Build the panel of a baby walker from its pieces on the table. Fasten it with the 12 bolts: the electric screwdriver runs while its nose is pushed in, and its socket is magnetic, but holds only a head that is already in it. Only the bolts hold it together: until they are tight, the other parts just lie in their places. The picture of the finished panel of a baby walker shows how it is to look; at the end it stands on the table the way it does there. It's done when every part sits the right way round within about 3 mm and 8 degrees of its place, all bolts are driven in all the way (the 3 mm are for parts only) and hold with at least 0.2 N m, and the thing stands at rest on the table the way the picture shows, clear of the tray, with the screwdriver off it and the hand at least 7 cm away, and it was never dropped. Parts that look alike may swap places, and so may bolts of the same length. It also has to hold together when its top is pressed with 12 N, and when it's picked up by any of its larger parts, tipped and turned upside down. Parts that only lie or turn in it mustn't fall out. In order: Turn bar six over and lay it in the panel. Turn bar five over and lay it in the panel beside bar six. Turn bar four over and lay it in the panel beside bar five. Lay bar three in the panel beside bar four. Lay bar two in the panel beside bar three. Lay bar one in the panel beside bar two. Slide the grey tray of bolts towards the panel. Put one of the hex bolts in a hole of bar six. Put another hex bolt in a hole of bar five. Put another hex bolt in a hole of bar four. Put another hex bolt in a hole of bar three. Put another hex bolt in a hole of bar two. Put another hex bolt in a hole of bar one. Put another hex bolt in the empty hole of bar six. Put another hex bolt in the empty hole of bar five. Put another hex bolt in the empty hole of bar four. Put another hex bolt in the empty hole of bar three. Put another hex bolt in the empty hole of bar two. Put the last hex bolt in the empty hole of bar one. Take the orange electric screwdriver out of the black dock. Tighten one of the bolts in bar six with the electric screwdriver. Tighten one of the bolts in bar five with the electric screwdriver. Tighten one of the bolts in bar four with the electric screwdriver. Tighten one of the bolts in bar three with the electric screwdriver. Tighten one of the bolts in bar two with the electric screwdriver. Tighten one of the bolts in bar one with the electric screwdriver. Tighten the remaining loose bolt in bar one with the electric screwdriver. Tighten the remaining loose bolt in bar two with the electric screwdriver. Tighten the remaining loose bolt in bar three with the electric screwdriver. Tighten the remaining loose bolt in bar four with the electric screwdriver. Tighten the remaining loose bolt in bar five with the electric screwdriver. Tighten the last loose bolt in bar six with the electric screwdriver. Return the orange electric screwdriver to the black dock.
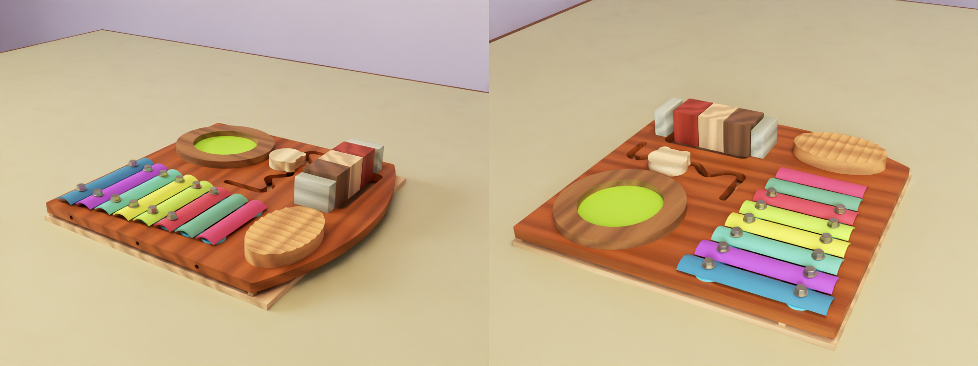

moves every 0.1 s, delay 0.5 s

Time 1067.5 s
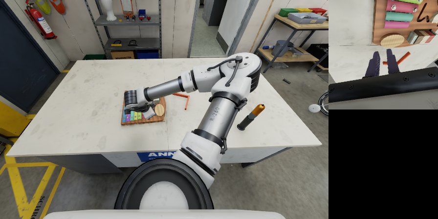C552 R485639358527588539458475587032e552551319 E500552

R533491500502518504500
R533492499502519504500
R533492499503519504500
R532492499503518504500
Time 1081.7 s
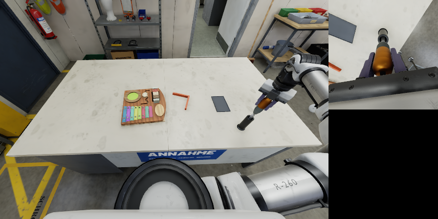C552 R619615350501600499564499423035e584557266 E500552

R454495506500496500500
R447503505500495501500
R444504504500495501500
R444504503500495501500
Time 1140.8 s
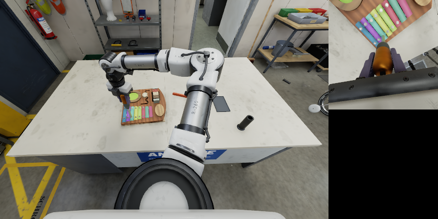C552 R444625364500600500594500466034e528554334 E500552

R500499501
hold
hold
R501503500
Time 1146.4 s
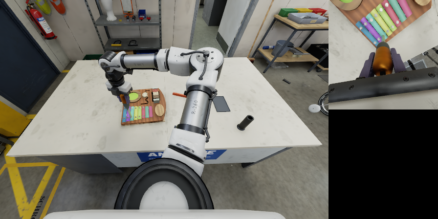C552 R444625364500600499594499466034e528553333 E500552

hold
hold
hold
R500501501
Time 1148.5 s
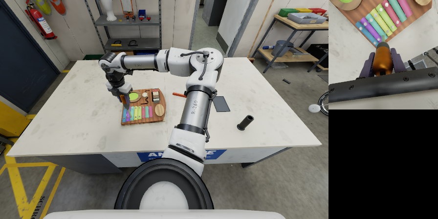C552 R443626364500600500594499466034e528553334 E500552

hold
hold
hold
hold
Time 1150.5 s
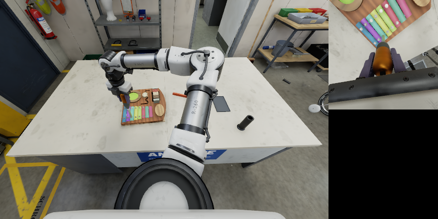C552 R444624364501600500594499466034e528553333 E500552

R499504500
R499504500
R500504501
R500505501
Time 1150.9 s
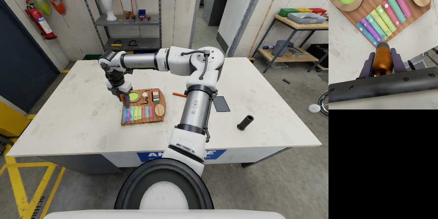C552 R444624364501600500594499466034e528553333 E500552

R500505501
R500505500
hold
hold
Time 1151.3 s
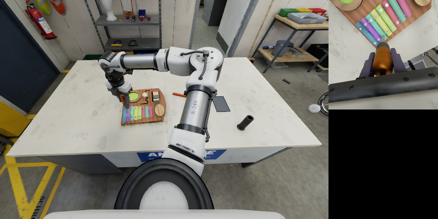C552 R443625364501600500594499466034e527553334 E500552

R501505501
hold
R500500501
hold
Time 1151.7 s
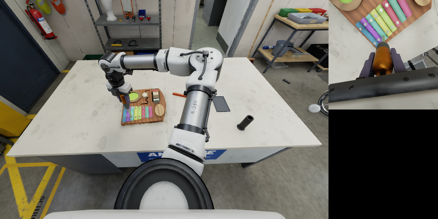C552 R443626364501600500594499466034e527553334 E500552

hold
hold
hold
hold
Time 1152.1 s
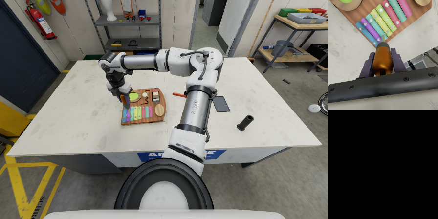C552 R443625364501600500594499466034e527553334 E500552

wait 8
R500504500
hold
R499504500
hold
R498503499
hold
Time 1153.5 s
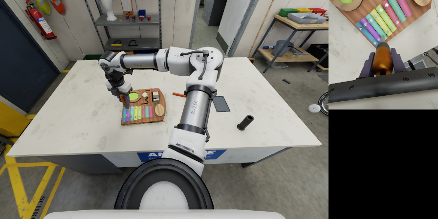C552 R443625364501600500594499466034e527553334 E500552

R498504499
hold
hold
hold
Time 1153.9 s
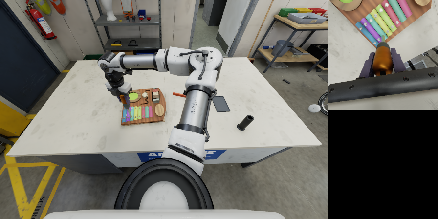C552 R443625364501600500594499466034e527553334 E500552

hold
hold
hold
hold
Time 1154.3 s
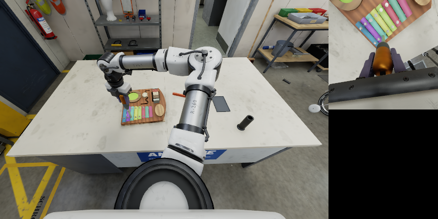C552 R443625363502600500594499466034e527553334 E500552

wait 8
R499502500
R499500500
R499499500
R500499501
hold
R501501502500500501500
R502501502
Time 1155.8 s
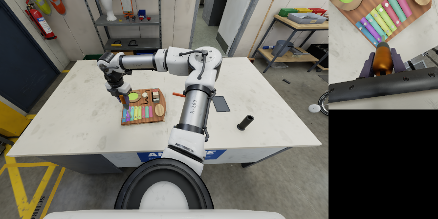C552 R443625363502600500594499466034e527552334 E500552

R502500502
hold
hold
hold
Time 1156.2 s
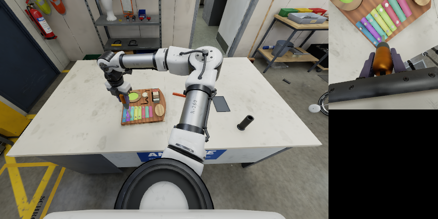C552 R443625364501600500594499466034e527553333 E500552

hold
hold
hold
hold
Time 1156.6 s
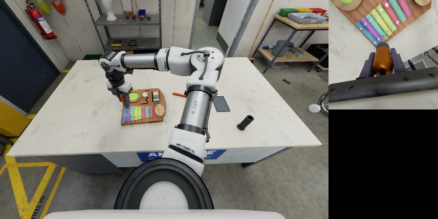C552 R444625364500600499594500466034e528553333 E500552

hold
R500501500
R500502500
R500503500
R500504501
R500504501
R500505501
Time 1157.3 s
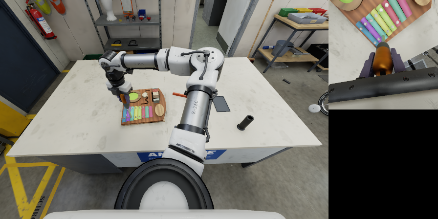C552 R444625364500600499594500466034e528553333 E500552

R500505501
R500505501
hold
R501505500
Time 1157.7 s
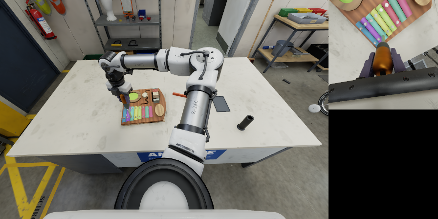C552 R443625364500600499594499466034e527553334 E500552

hold
R500499501500500500500
R500499501
hold
hold
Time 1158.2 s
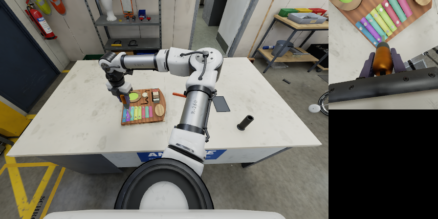C552 R443626364500600499594499466034e527553334 E500552

hold
hold
hold
hold
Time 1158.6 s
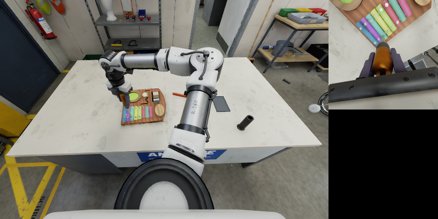C552 R443625364500600499594499466034e528553333 E500552

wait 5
R501501500501500499500
R501500500
R501500500
hold
hold
hold
hold
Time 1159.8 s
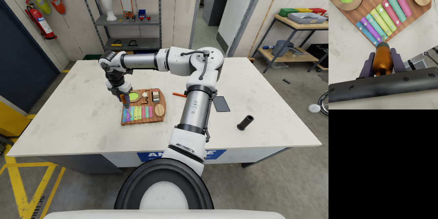C552 R444625364500600499594500466034e528553333 E500552

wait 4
R500502500
R500503500
R501504500
R501505501
R501505501
R500505501
R500505501
hold
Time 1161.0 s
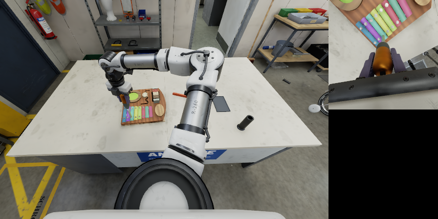C552 R444625364500600500594500466034e528553333 E500552

hold
R500505501
hold
R500500500500500500500
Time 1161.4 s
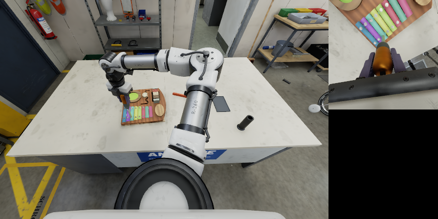C552 R443626364500600499594499466034e527553334 E500552

R501500500
hold
hold
hold
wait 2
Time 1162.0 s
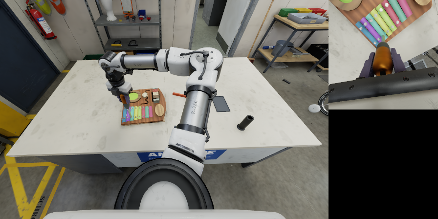C552 R443625364500600499594499466034e528553333 E500552

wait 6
R500502500501500499500
R500503500
R500503500
R499503500
R499503499
R499503499
R499503499
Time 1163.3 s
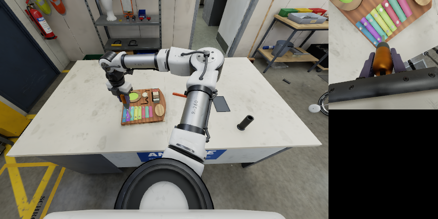C552 R443625364500600500594500466034e528553333 E500552

R498503499
hold
hold
hold
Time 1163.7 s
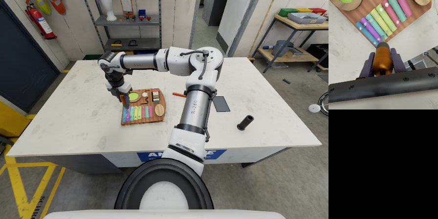C552 R443625364501600500594499466034e527553334 E500552

R499503499
hold
hold
hold
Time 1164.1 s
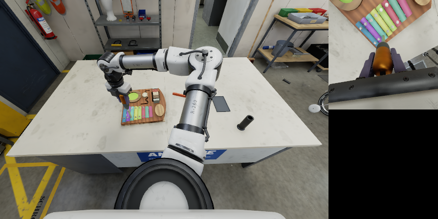C552 R443625363501600500594499466034e527552334 E500552

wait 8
R499501500
R499500500
R499499500
R500498500
hold
R501499500
R502499501
R503499502
